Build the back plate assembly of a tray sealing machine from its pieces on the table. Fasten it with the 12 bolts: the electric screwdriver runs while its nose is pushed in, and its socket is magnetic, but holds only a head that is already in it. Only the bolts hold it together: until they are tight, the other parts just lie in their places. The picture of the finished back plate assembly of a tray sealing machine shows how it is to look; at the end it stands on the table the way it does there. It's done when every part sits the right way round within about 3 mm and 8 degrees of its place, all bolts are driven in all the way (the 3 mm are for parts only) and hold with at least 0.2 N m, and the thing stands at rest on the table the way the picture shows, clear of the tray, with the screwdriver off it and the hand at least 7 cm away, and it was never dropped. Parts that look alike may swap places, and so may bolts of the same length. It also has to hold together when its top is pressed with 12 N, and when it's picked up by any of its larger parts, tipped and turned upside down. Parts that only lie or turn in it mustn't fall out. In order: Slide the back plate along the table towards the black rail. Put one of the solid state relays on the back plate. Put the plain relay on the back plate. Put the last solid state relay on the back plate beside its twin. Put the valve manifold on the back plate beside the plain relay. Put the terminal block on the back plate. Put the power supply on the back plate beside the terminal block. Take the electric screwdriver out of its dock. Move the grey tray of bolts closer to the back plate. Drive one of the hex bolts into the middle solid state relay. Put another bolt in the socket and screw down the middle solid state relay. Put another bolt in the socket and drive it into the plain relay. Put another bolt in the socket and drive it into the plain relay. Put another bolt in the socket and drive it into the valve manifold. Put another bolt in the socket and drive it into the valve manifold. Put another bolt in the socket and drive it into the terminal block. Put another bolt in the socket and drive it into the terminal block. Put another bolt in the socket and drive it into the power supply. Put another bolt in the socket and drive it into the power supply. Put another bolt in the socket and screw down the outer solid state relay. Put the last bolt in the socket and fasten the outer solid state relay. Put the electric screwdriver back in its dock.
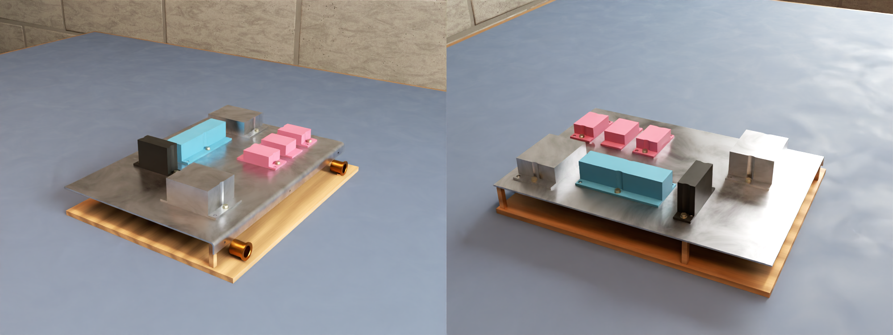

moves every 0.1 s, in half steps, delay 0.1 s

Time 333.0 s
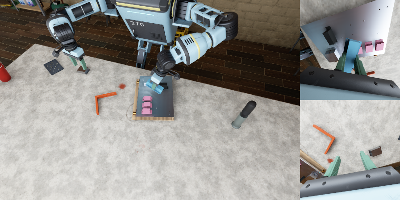C553 R396666435500600499413500549060e364630503 L503684408477597510443495418024e584609431

L535524486479582486500
L532526488483582485500
L528528489487574486500e491504496
L523532490490560489500
L515532491494542492500
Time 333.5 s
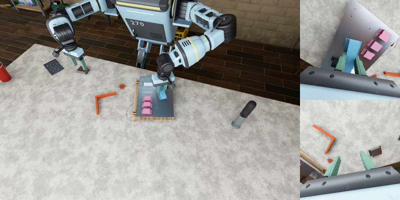C553 R396666435500600499413501549060e364630503 L512691405495600503402496481024e582610430

L509532496495526495500
L504526499497514497500
L502518501
L500508500
hold
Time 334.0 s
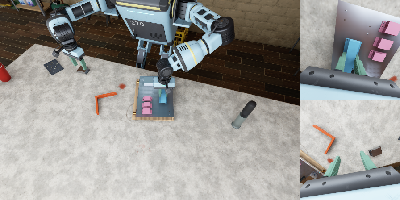C553 R396666435500600499413501549060e364630503 L514699404500600500400500505024e581613429

hold
hold
hold
L500500500
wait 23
L500502500
L500506500
L498510499499500498500
L498510499
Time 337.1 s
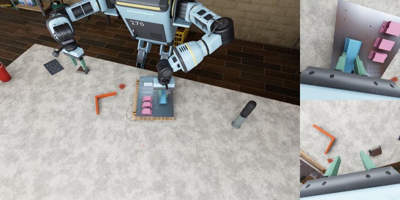C553 R396666435500600499413501549060e364630503 L514700404500600500400500505024e581614429

L500508500
L502506501
L500506500
hold
L501502498
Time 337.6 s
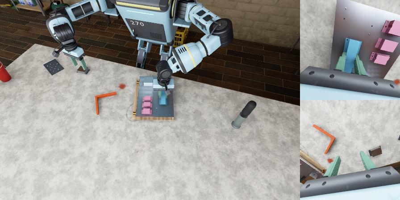C553 R396666435500600499413501549060e364630503 L514702404501600499400501505024e580615428

L502502499
L502502501
L501502502
hold
L499500502
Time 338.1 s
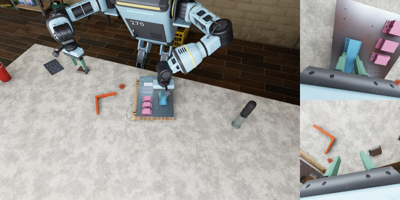C553 R396666435500600499413501549060e364630503 L514702404501600499400501505024e580615428

L497500503
L498502501
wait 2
L498504499
hold
L500504500
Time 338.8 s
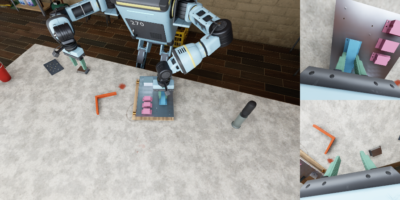C553 R396666435500600499413501549060e364630503 L514703404501600499400501505024e579615428

L499504502500498500500
L499504502500494500500
L499504502500492500500
hold
hold
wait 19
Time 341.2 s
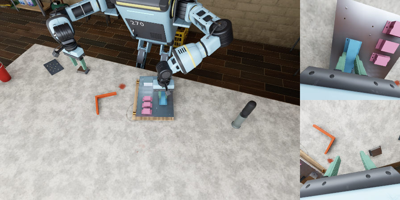C553 R396666435500600499413501549060e364630503 L514703404501600499400501503024e580615428

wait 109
R498502499500500500526 L499504502500496500515
R497506505 L500504500500498500509
R492514514500498500500 L501500498500502500500
R487524527500496500500 L500494500500504500500
R480534538500496500500 L498488499
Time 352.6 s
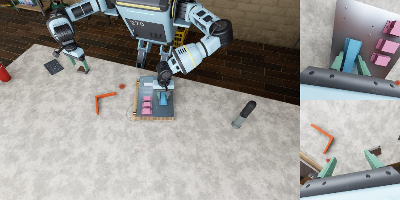C553 R395669437500600499412500548086e363630505 L514703404501600499400501504039e580616428

R475542549500496500500 L498476499
R473550557500494500500 L498466499500500500505
R470552560500492500500 L498452499
R468552560500494500500 L500440500e506470508
R470552558500494500500 L499440502502500501500
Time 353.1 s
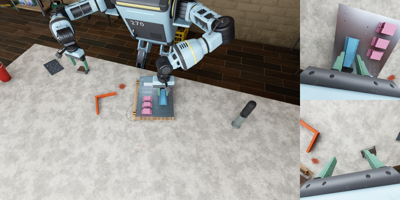C553 R387681452500600499410500543086e356636520 L514694404500600499400500505034e581612429

R472552559500494500500e483504566 L502446501
R470550558500494500500 L502458499
R470552558500494500500 L500472500
R473548555502494499500 L500486500
R476538545502494501500
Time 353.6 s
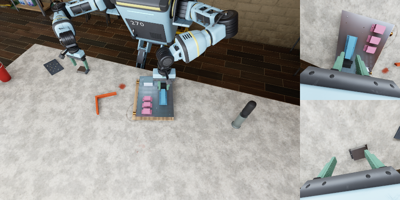C553 R379696468500600499407500537086e351638538 L514682404500600499400500505034e583606431

R484528531500496500500
R490520520
R493510511
R497502503
hold
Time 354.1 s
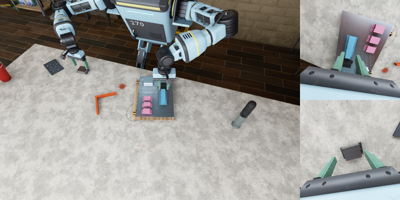C553 R376701474500600499406500535086e350638547 L514682404500600499400500505034e583606431

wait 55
R500500500500500500494
R499504502500498500500
R497508503500496500500
R497516505500496500500
R496522507500494500500
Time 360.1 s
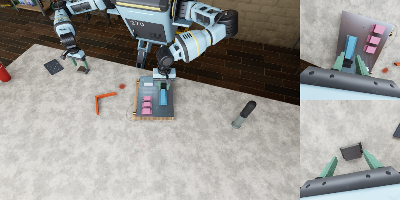C553 R375702475500600499406500534080e350638547 L514682404500600499400500505034e583606431

R496526507500494500500
R495528505500496500500
R497528503
R500524500500498500500
R501516498
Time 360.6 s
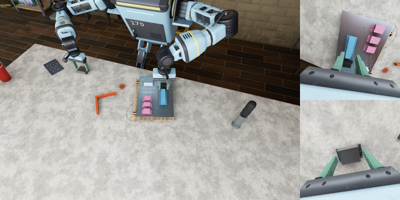C553 R374708476500600500405500530080e351639548 L514682404500600499400500505034e583606431

R502510501
R501506502
hold
hold
R500500500500500500460
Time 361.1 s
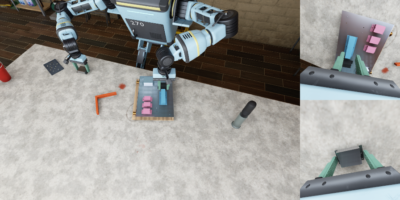C553 R375712476500600500404500529080e351640548 L514682404500600499400500505034e583606431

R500500500500500500460
R500500500500500500460
R500500500500500500460
R500500500500500500490
R500500500500500500490
R500500500500500500490
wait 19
R500496500 L500492500502494501500
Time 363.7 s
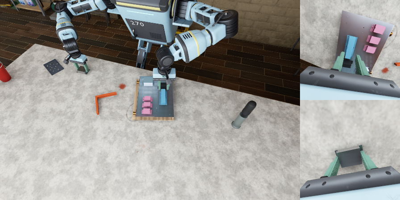C553 R375712476500600499404500529062e351640548 L514682404500600499400500505034e583606431

R500488500 L500480500502484501500
R498472499 L500462500500470500500
R498458501 L498446501500458500500
R499450502 L498428501500446500500
R502450501 L499416502500438500500e500456515
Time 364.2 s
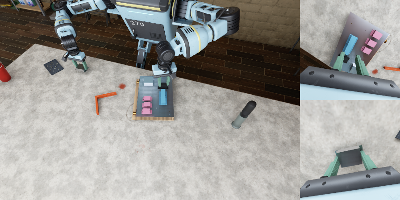C553 R374705476500600499404500529062e350639549 L514672404500600500402500478034e584603432

R500458500 L500418500500440500500
R500470500 L500430500500446500500
R501484498 L502450501500460500500
L500466500500474500500
L500482500500488500500
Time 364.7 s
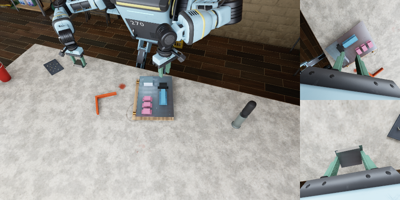C553 R375697476500600500404500529062e350636550 L514653404500600500424500435034e584594436

L500494500
R500498500
hold
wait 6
B500502500
B500505500
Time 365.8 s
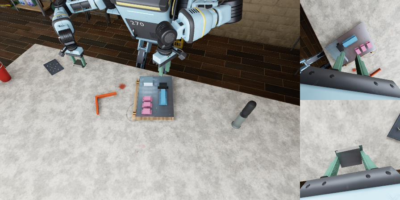C553 R374697476500600499404500529062e350636549 L514652404500600500426500433034e584593436

B500509500
B500513500
B500517500
B500520500
B500524500
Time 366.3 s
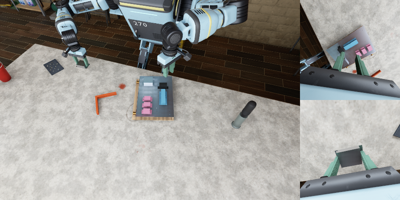C553 R381697474500600499404500529062e355636548 L520652402500600500426500433034e589593434

B501527500
B501529500
B500531500
B500533500
B500535499
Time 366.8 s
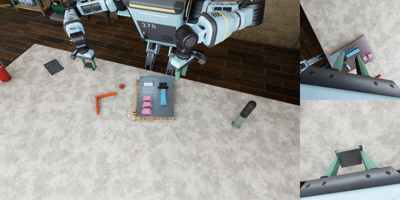C553 R395697468500600500404500529062e369636542 L535652396500600500426500433034e603593429

B500536499
B501537500
B501538500
B500538500
B500537500
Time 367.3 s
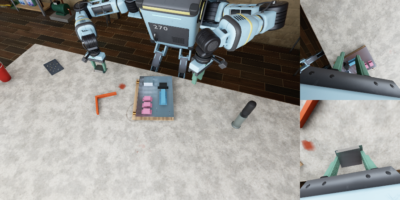C553 R414697461500600500404500530062e388636535 L554652389500600500426500433034e622593421

B500536500
B500536500
B501534500
B501532500
B500529500
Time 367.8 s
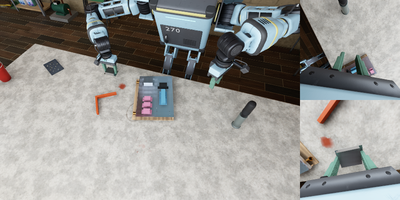C553 R433697454500600500404500530062e407636528 L572652382500600500426500433034e641593414

B500527500
B500524500
B500521499
B500517499
B500513500
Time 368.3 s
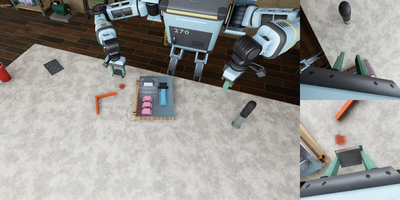C553 R446697449500600500405500530062e420636523 L585652377500600500426500433034e654593409

B500509501
B500506500
hold
hold
hold
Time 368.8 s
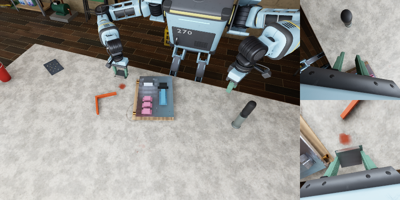C553 R449697448500600500404500530062e425636521 L588652375500600500426500433034e658593407

hold
hold
hold
hold
hold
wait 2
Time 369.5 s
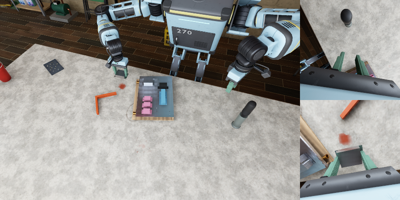C553 R449697448500600500404500530062e424636521 L588652376500600500426500433034e658593407

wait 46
R502496499500498500500 L498496501501500502500
R510490494499494498500 L493486504504500509500
R522480487496488493500 L486470507507498519500
R537472479492480490500 L479454509511496530500
R549462470491472487500 L468442512516494540500
R560454462490468483500 L456434517520494549500
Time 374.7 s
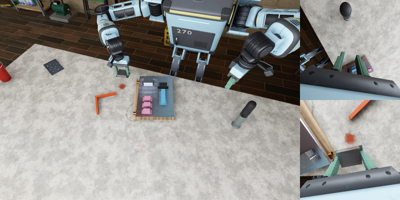C553 R453693445505600497402506521062e425636520 L585646377486599505427493432034e662594409

R564448461488464482500 L443436520521496553500e523518506
R564448461486464482500 L431448525523496554500
R564450461486464484500 L421464531525494554500
R563450457484464483500 L414478535525494554500
R566450455482464483500e508496455 L410486536525496554500e498542485
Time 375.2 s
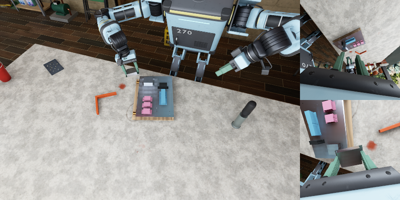C553 R471680435523597490403521486062e425637510 L568631383441578522439475425034e667600409

R567450460481466485500 L408488536525496554500
R566448462479466486500 L408488536525496554500
R565448457479466486500 L410490534527498555500
R564448455477468486500 L415494533527500555500
R561448456475468485500 L424502529527500555500
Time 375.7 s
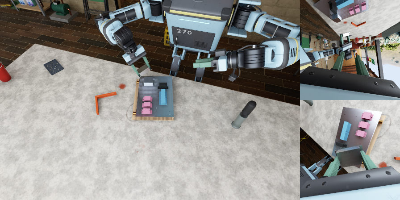C553 R489666423541590483418528450062e429637496 L543627393411533533457468416034e663615403

R560448462474470487500 L438514525525498552500e459620489
R556452467476474489500 L455528521523498547500
R554456469478476490500 L468538518521500545500
R554456467478476490500 L480552513523502545500e456648534
R553452462476476489500 L487560509523502547500
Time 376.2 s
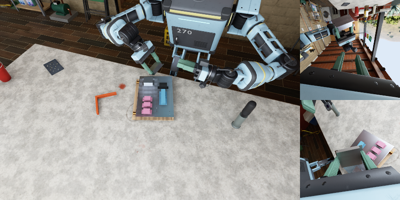C553 R505652413556580477438522425062e434638484 L528631399408482534472471409034e652648402

R556450461472476488500e524498457 L490568508524502550500
R557452463470476490500 L488570505524502550500
R556462467473478491500 L486560507521502545500
R554472469479482492500 L483542508517502536500e429556549
R546494473487488494500 L481518509512502524500
